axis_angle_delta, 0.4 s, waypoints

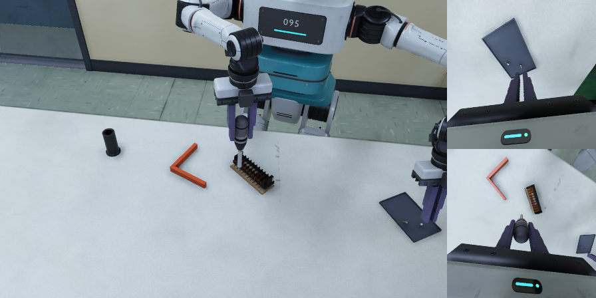R 554 -33 247, 0 0 -100, -48 87 0, 35. L 509 486 60, 23 10 -97, -39 92 0, 9. Base. Camera 1307 172 961, -67 -23 -70, -32 95 0

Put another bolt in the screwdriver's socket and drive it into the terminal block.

right position: -0.1 0.0 0.1; rotation: 0.05 -1.00 -0.02 0.3; gripper: 2.6
left position: 0.0 0.0 -0.3; rotation: 0.13 -0.44 -0.89 0.1
